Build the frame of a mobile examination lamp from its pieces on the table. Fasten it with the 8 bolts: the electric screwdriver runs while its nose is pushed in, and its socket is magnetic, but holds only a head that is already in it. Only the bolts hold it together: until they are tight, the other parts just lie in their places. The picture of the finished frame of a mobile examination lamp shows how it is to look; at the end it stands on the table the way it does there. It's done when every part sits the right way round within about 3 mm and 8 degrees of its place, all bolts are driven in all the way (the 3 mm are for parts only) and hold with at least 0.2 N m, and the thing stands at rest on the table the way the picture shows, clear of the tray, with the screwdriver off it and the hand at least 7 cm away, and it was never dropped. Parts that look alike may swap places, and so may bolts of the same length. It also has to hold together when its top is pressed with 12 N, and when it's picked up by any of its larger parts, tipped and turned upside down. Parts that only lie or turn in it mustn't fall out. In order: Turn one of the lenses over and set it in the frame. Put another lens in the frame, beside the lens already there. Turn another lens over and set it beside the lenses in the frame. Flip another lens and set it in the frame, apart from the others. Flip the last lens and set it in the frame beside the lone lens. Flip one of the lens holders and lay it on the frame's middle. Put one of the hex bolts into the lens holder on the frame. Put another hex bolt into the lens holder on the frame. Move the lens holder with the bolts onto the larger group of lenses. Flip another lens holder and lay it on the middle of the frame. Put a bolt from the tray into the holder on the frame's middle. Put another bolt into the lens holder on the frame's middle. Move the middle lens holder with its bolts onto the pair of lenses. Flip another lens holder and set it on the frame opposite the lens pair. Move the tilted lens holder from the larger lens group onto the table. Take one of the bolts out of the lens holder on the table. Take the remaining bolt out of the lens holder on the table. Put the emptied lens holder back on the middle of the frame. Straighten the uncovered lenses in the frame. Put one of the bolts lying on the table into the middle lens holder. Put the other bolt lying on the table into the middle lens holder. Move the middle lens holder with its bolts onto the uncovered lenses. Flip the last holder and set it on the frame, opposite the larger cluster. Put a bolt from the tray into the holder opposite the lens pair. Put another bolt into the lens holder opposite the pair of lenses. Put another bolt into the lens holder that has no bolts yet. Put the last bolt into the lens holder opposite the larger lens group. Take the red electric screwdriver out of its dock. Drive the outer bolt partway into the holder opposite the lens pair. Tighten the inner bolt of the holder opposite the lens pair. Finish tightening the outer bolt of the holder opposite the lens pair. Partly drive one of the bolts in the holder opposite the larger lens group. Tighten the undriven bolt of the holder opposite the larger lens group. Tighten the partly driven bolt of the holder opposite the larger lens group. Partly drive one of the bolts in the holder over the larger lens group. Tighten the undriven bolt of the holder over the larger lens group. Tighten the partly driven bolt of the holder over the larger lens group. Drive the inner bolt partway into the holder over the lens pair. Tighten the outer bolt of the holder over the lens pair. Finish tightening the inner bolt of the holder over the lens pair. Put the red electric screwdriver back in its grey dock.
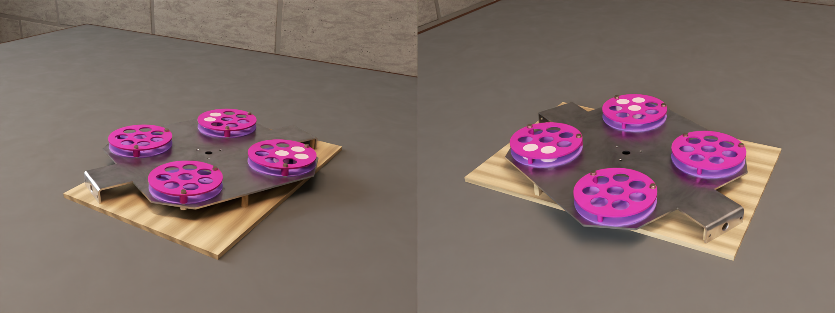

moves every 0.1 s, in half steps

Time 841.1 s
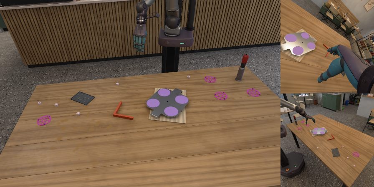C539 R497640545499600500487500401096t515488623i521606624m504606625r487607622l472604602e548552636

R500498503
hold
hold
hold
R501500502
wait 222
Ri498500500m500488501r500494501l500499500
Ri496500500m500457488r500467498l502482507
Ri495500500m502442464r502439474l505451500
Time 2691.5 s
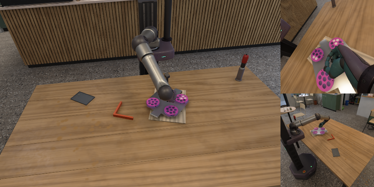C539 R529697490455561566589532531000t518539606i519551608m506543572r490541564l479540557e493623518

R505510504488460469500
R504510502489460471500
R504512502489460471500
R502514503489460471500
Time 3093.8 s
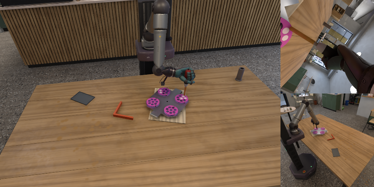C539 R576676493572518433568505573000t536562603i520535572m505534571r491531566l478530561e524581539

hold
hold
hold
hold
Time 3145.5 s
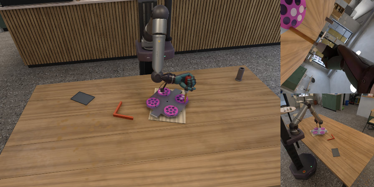C539 R574676476572517433568504573000t536562603i519535572m505534571r491531566l478531561e523587534

R498504501499500498500
hold
Rr499510486
hold
R500504503
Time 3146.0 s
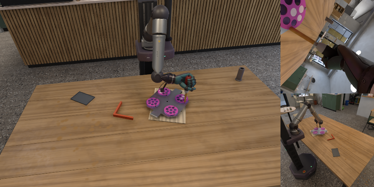C539 R574676476572517433568504573000t536562603i519535572m505534571r491531566l478531561e523587534

hold
hold
hold
hold
hold
Ri501511485m501510487r500510485
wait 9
Ri501511484m500510487
hold
R497502502
R497494502
R497478502e499480496
R498464501e499466496
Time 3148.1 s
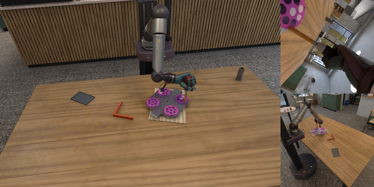C539 R574676476572517433568504573000t536562603i520535572m506534571r491531566l478531561e523586534

R498458501
R498464501e500468497
R500480503
hold
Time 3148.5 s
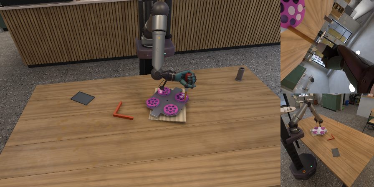C539 R574671476572516432568504573000t536562603i520535572m506534571r491531566l478531561e523582533

hold
Rr499510486
hold
hold
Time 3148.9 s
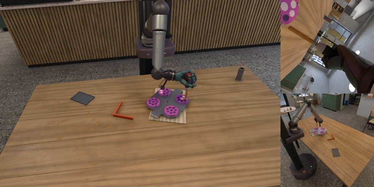C539 R574670476572515432568504573000t536562603i520535572m506534571r491531566l478531561e523581533

hold
hold
hold
hold
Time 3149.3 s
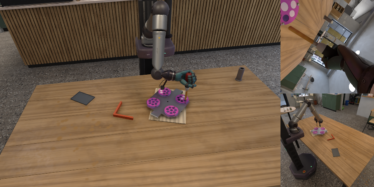C539 R574670476572515432568504573000t536562603i520535572m506534571r491531566l478531561e523581533

hold
hold
hold
Rl501510488
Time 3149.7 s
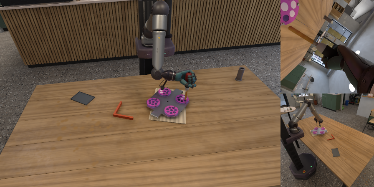C539 R574670476572515432568504573000t536562603i520535572m506534571r491531566l478531561e523581533

hold
hold
hold
hold
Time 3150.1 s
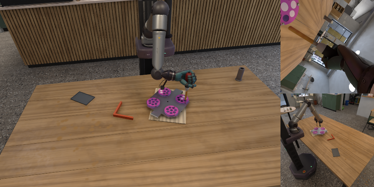C539 R574670476572515432568504573000t536562603i520535572m506534571r491531566l478530561e523581533

hold
hold
hold
hold
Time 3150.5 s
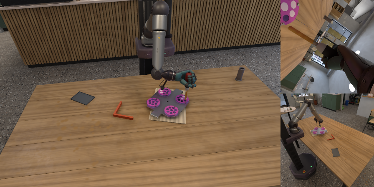C539 R574670476572515432568504573000t536562603i520535572m506534571r491531566l478530561e523581533

Rm500510488
hold
hold
hold
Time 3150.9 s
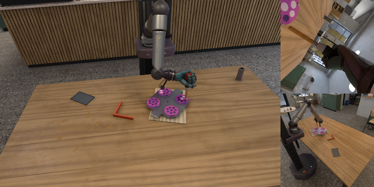C539 R574670476572515432568504573000t536562603i520535572m505534571r491531566l478530561e523581533

hold
hold
hold
Rl502510489
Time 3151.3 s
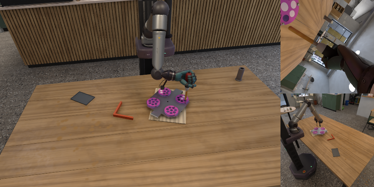C539 R574670476572515432568504573000t536562603i520535572m505534571r491531566l478530561e523581533

hold
hold
hold
hold
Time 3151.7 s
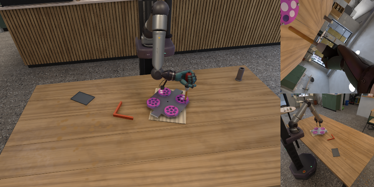C539 R574670476572515432568504573000t536562603i520535572m505534571r491531566l478531561e523581533

hold
hold
hold
hold
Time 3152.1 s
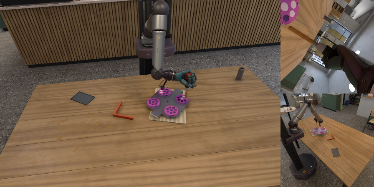C539 R574670476572515432568504573000t536562603i520535572m505534571r491531566l478531561e523581533

hold
hold
hold
hold
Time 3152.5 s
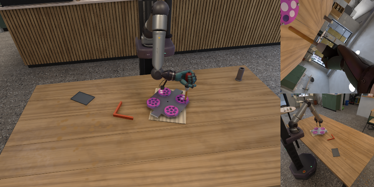C539 R574670476572515432568504573000t536562603i520535572m505534571r491531566l478531561e523581533

hold
hold
hold
hold
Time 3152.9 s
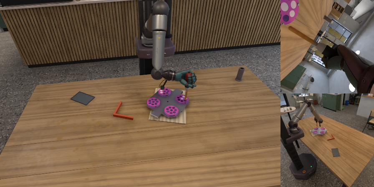C539 R574670476572515432568504573000t536562603i520535572m505534571r491531566l478531561e523581533

hold
hold
hold
hold
hold
Ri500512484
hold
hold
hold
Rm500510487
hold
hold
hold
hold
hold
hold
hold
Ri501511484
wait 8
R493498507
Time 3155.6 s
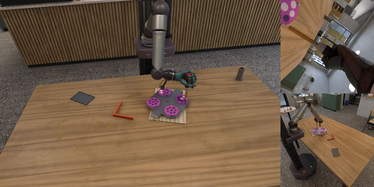C539 R574670476572515432568504573000t536562603i519535572m505534571r491531566l478531561e523581533

R483498515
R466498527
R449498539
R434498553
